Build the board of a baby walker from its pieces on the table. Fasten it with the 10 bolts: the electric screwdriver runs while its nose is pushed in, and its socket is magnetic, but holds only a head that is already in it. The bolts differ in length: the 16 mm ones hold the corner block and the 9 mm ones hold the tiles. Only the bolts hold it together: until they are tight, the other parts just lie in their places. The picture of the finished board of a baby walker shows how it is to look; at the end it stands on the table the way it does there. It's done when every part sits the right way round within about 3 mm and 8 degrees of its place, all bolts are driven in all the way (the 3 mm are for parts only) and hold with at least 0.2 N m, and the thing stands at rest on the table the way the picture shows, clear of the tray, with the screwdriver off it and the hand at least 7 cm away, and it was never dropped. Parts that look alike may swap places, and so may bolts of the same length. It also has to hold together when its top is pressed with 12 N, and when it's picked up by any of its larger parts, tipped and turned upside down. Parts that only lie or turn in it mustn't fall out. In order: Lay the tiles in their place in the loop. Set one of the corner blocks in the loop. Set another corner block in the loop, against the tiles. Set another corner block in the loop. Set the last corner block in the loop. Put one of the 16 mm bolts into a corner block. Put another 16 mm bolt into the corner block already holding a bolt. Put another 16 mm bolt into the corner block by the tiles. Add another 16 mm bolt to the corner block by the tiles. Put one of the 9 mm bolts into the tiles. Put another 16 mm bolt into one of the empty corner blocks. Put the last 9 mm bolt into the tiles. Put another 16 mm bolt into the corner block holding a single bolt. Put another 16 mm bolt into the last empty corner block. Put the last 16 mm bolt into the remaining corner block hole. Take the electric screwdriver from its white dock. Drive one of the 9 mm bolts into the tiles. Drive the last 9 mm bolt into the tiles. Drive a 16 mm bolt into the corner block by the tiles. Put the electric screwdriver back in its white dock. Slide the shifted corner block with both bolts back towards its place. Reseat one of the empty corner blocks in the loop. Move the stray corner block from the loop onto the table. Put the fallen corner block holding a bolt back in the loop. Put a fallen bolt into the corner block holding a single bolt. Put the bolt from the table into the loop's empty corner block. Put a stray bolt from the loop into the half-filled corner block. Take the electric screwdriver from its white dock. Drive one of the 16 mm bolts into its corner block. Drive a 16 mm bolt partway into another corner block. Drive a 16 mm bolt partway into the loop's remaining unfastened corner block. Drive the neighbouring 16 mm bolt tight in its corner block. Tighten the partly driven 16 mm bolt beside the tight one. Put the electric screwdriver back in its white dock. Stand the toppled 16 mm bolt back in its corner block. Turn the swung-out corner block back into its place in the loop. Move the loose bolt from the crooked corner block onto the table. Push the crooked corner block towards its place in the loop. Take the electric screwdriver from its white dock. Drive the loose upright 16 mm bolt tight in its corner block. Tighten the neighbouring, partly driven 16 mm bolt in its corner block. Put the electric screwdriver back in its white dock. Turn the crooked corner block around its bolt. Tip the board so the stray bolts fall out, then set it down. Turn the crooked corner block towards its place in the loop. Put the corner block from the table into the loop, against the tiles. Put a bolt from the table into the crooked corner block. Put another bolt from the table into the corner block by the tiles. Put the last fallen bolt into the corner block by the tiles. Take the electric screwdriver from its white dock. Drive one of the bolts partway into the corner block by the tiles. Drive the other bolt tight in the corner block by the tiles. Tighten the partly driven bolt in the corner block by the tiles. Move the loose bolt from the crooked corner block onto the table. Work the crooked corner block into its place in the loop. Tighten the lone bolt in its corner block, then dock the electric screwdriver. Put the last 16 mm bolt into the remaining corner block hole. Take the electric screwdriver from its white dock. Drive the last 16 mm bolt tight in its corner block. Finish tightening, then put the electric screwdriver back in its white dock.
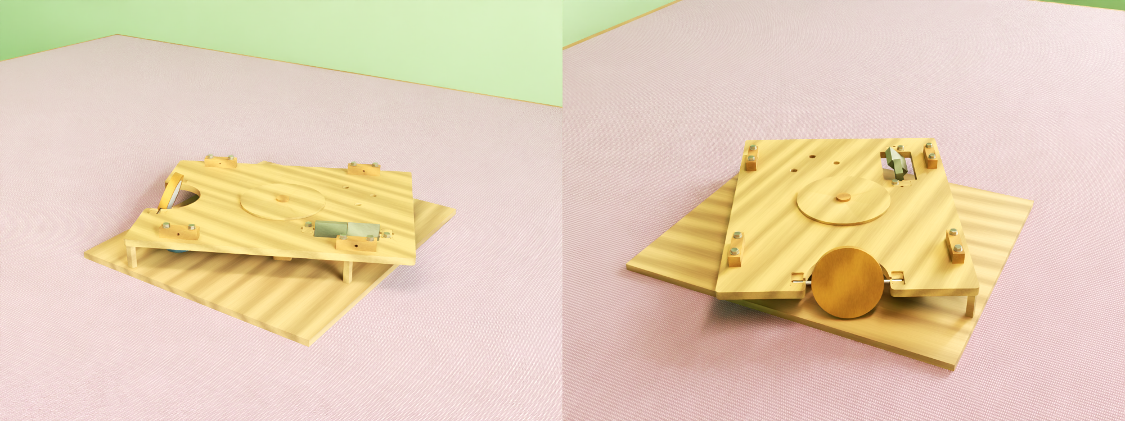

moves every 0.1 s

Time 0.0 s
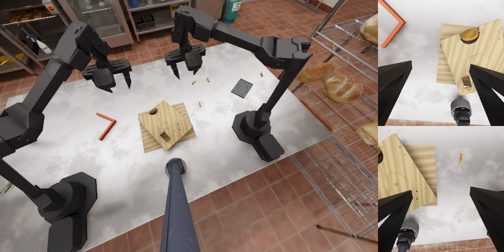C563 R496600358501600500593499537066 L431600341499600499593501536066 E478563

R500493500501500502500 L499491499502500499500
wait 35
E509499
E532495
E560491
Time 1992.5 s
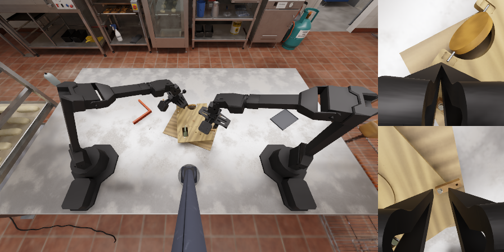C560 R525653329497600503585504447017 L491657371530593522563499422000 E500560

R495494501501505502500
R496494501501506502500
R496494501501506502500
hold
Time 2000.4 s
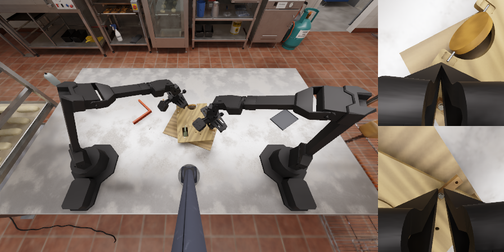C560 R525657329497600503561504421006 L491657371530593522563499422000 E500560

hold
hold
hold
hold
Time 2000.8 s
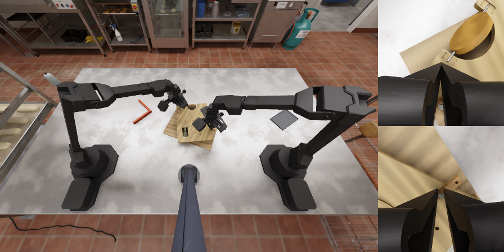C560 R525657329497600503561504421006 L491657371530593522563499422000 E500560

hold
hold
hold
hold
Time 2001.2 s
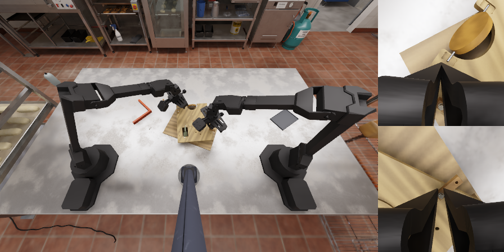C560 R525657329497600503561504421006 L491657371530593522563499422000 E500560

R499498500501494500500
R499498500501478500500
R499498500502460500500
R499498500502448500500
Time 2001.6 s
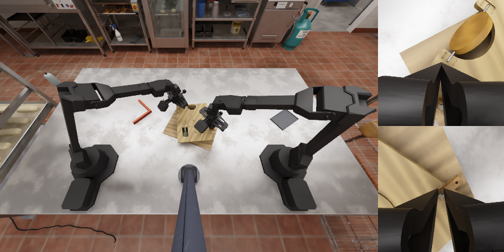C560 R525657329497600503576504436006 L491657371530593522563499422000 E500560

R499498500502444500500
R499498500501444500500
R499498500501444500500
R499498500501444500500
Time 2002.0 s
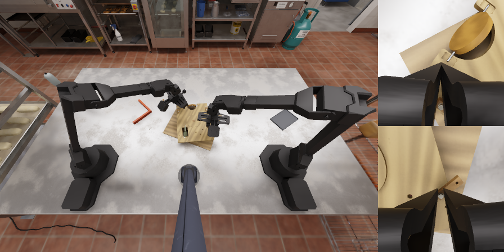C560 R525657329496600502600504497006 L491657371530593522563499422000 E500560

R499498500501444500500
R499498500501444500500
R499498500501444500500
R499498499501444499500
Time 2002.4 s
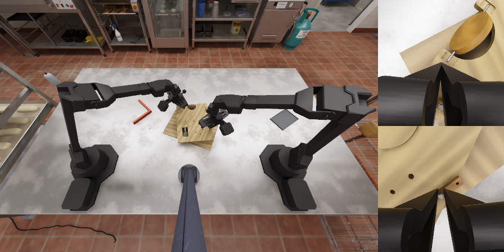C560 R525656329496600501580503560006 L491657371530593522563499422000 E500560

R499498499501443499500
R499498499501444499500
R499498499501449499500
R499498499500466500500
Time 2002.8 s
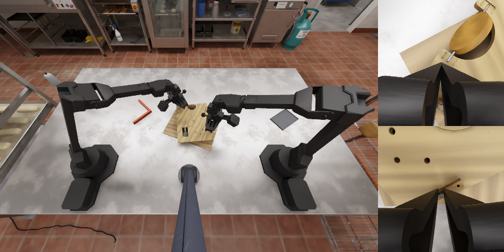C560 R525656329496600500527501596005 L491657371530593522563499422000 E500560

R499498499500483500500
hold
hold
hold
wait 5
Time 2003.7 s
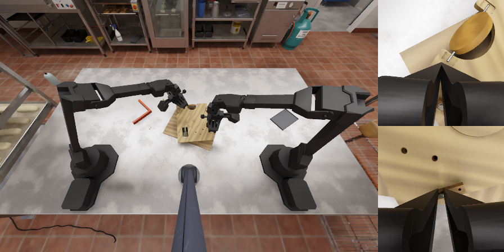C560 R525656329496600500512501599005 L491657371530593522563499422000 E500560

hold
hold
hold
hold
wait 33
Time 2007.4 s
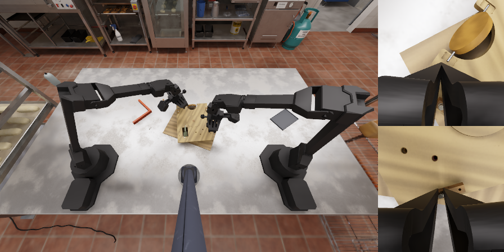C560 R525656329497600500512501599005 L491657371530593522563499422000 E500560

hold
hold
hold
hold
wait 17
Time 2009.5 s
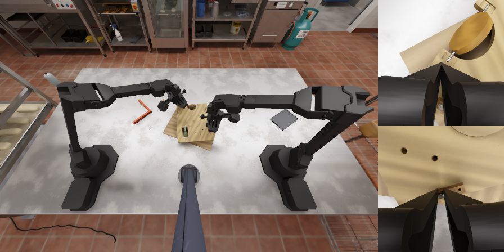C560 R525656329497600500512501599005 L491657371530593522563499422000 E500560

hold
hold
hold
R499497499500500500514
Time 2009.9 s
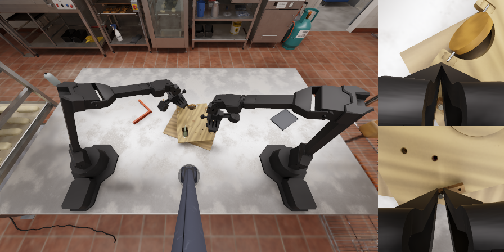C560 R525656329497600500512501599005 L491657371530593522563499422000 E500560

R498495500501500502510
R497492500501500503500
R496492500
hold
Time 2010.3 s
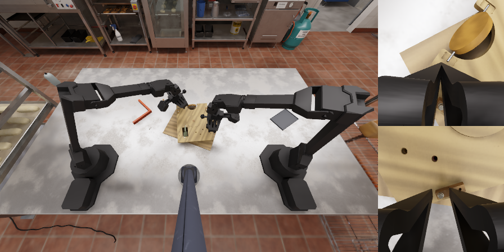C560 R525656329496600500512501599019 L491657371530593522563499422000 E500560

hold
R497489501
R497481501502500503500
R496470502502501504500
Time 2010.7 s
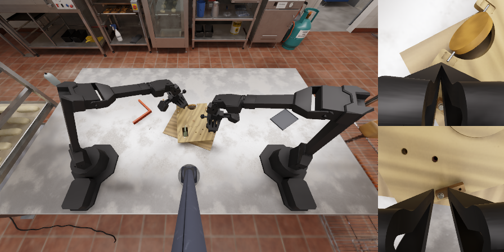C560 R525656329497600500513501599015 L491657371530593522563499422000 E500560

R496458502501504505500
R495452504500508506500
R495458505498513507500
R496469507496518507500 L498506497499500502500
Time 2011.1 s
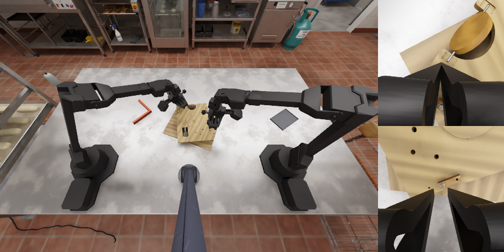C560 R525648329495600499519502598015 L491657371530593522563499422000 E500560

R498481507495521507500 L503491500501500499500
R499489507494523507500 L506476503503500496500
R498491507494523507500 L507465504504500495500
R498493507494523507500 L506454505504501494500
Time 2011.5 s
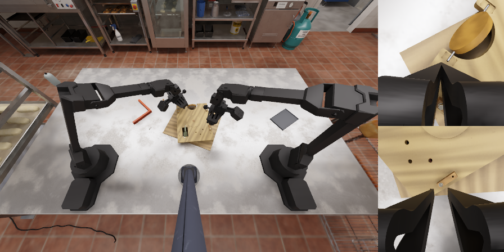C560 R525646331490599493543511590015 L491657371529593522563499422000 E500560

R499498507493523505500 L499444506504503495500
R500502507492522504500 L488441506503506497500
R500502507492522504500 L470447507502510500500
R500503507492523504500 L455454508501513502514
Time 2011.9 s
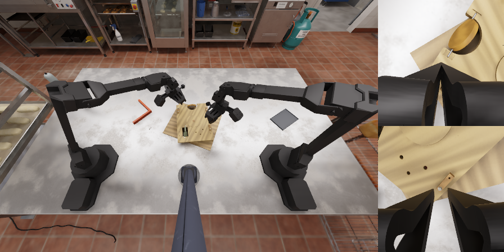C560 R526647333484598488563520575015 L488647371530593521557500418000 E500560

R499501507492523504500 L445462507500516503512
R499500507492523504531 L441469503499518503500
R499499508492522503500 L443474498499519501500
R499498508492523503500 L446476493499520500500
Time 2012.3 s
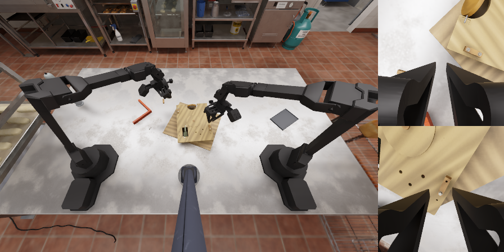C560 R526648335477596484579528554030 L469640373528595513538501408012 E500560

R499498509492523503500 L448477490499520498500
R499498509491523504500 L449478488499521497500
R499498510491522504500 L451479486500520496500
R499498511491522504500 L453480484500520495500
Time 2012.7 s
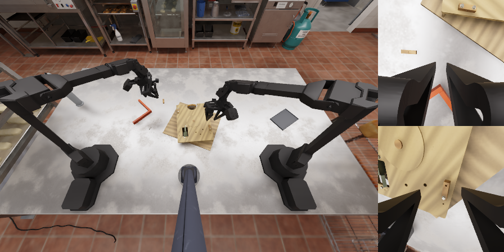C560 R526648338470594482589534530046 L453637370530595503514499401012 E500560

R499498511491522503500 L457481481501520494500
R499498511491523503500 L460482479501520493500
R499497511491523503500 L463483477502519492500
R500497512491523503500 L466483476502518491500
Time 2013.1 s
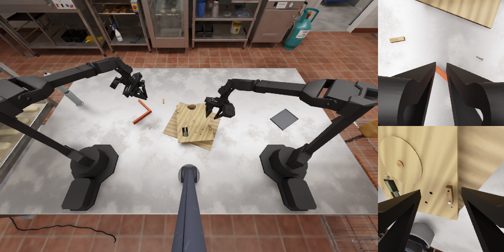C560 R526648341463591480593538503046 L439634363535593494489498401012 E500560

R500496512491522503500 L471484477503516491500
R501496513491522504500 L477486480503514492500
R501496513491522504500 L484488484503510493500
R501497513491522504500 L490489489502507495500
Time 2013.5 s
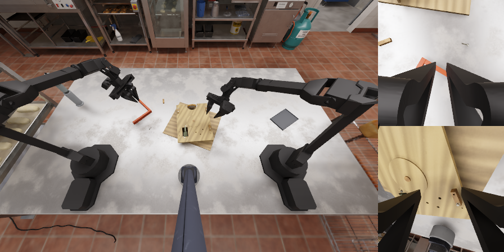C560 R526648345456588481589539476046 L430632357541591489472501404012 E500560

R501497513490522503500
R501496514490522503500
R501496514490522503500
R502496515490522504500
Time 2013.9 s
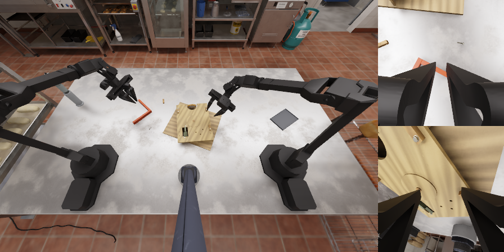C560 R527647349450585483579537451046 L429632356542590488469502405012 E500560

R502496515490522504500
R502496516490522504500
R503495516489522504500
R503495516489522504500
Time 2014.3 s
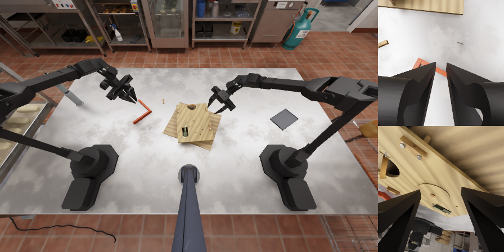C560 R527647353443581486563532429046 L429632356542590488469502405012 E500560

R504495516489522504500
R504495516489522504500
R504495516489521504500
R505495516489521504500
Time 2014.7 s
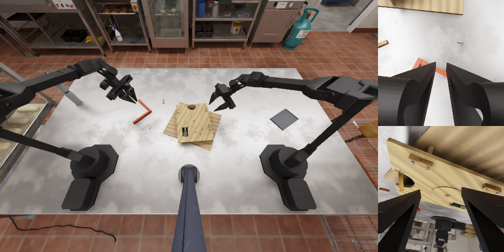C560 R529646358438577490543523413046 L429632356542590488469502405012 E500560

R505496517489521504500
R505497517489521504500
R504501516490520504500
R501505515491518504500
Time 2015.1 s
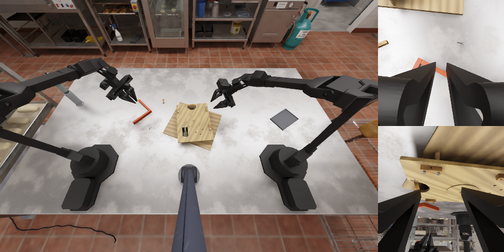C560 R531646363433574495521512403046 L429632356542590488469502405012 E500560

R497513512493514504500
R493519508495510503500
R492520504
R493516501
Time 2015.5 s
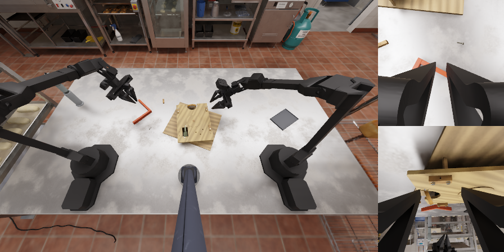C560 R530651366431572498509506401046 L429632356542590488469502405012 E500560

R494508500
hold
hold
hold
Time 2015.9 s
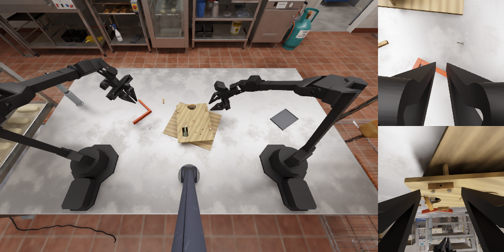C560 R529654366431572498508505400046 L429632356542590488469501405012 E500560

hold
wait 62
R496496502
R492497504
R489498505502501502500
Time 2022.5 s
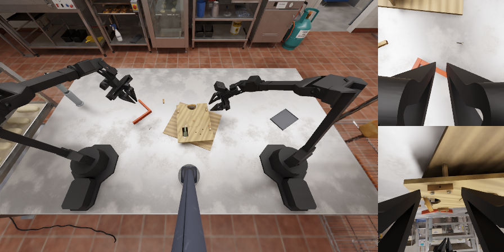C560 R528655366431572498508505400046 L429632355542590488469501405012 E500560

R486499505
R487499505
R488499504
R490498504502500502460
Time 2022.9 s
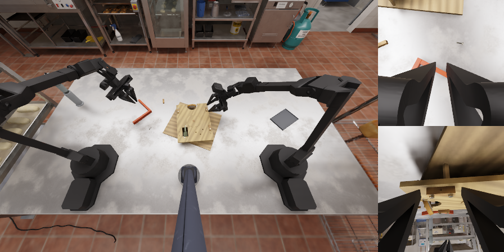C560 R526657366431572499508505400046 L429632355542590488469501405012 E500560

R492496504502500501460
R494495504502500501460
R495493505502500501466
hold
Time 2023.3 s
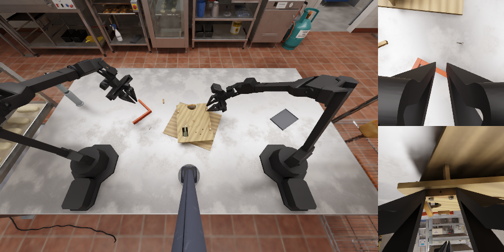C560 R525658366431572498508505400033 L429632355542590488469501405012 E500560

hold
hold
hold
hold
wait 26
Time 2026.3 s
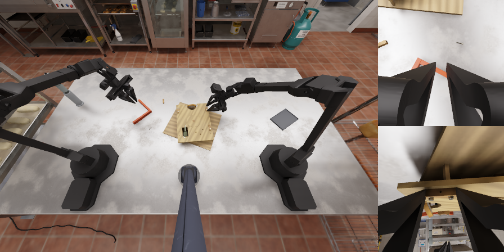C560 R525658366431572498508505400033 L429632355542590488469501405012 E500560

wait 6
R496493504502501502514
R496492504502500502508
R497491503
R498491502
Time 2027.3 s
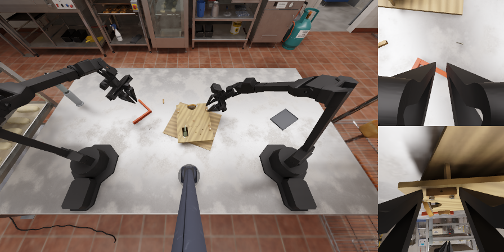C560 R525658366431572499508506400041 L429632355542590488469501405012 E500560

hold
R497492502
R495493503
R493494503
R491494503
hold
R493492504502501502460
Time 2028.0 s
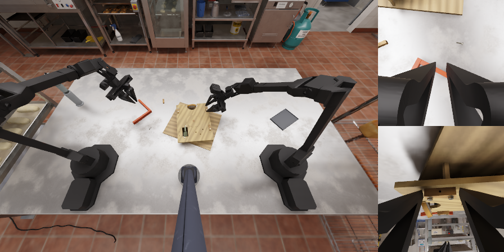C560 R523658365431572498508506401041 L429632355542590488469501405012 E500560

hold
hold
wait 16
R495490504
R494481506504501501500
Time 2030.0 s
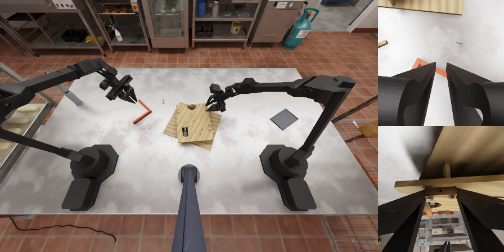C560 R523658366431572499508506400033 L429632355542590488469501405012 E500560

R493472507505501501500
R492466506506501500500
R491461506507501500500
R490458505507500500500
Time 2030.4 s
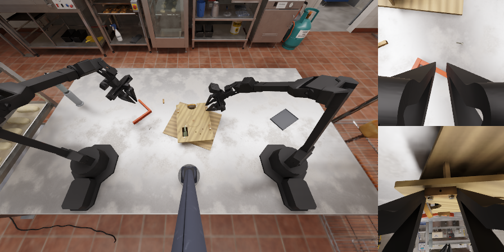C560 R523656366433575500508507401033 L429632355542590488469501405012 E500560

R490458504507500500500
R490459503506500500500
R491459503506500500500
R490459503506500500500
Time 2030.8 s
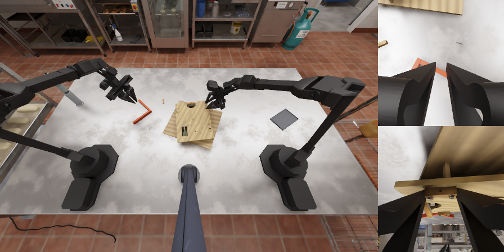C560 R522651365437578502508509401033 L429632355542590488469501405012 E500560

R490459503507500500500
R490460502507500500500
R491462502
R492466502505500502500
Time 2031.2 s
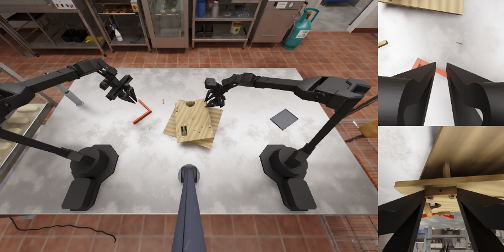C560 R520646365441580504509511401033 L429632355542590488469501405012 E500560

hold
hold
hold
hold
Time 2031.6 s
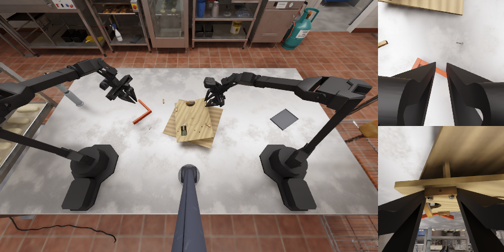C560 R520645365442581504509511401033 L429632355542590488469501405012 E500560

hold
hold
hold
hold
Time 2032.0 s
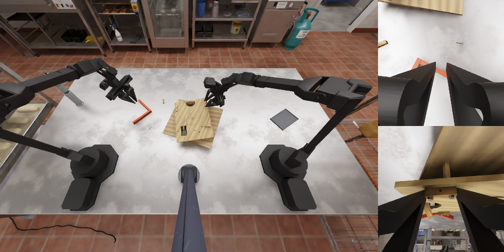C560 R520645365442581504509511401033 L429632355542590488469501405012 E500560

hold
hold
hold
hold
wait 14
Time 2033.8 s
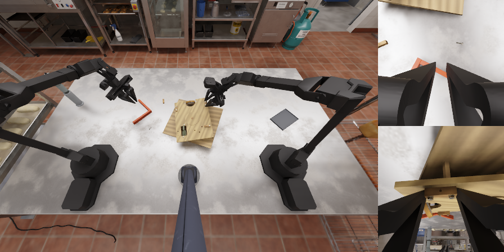C560 R520645365442581504509511401033 L429632355542590488469501405012 E500560

hold
hold
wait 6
R494472502505501503500
R492468501505501501500
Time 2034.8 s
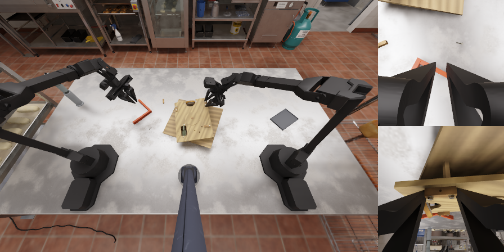C560 R520645365442582504509512401033 L429632355542590488469501405012 E500560

R490461501506500500500
R488456501506500500500
R487454499507500499500
R486452498507500499500
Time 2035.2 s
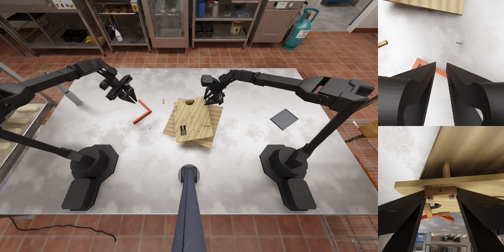C560 R518640364447585506510513401033 L429632355542590488469501405012 E500560

R486451498508500498500
R485452498507500498500
R485459498506500496500
R484465497505500495500
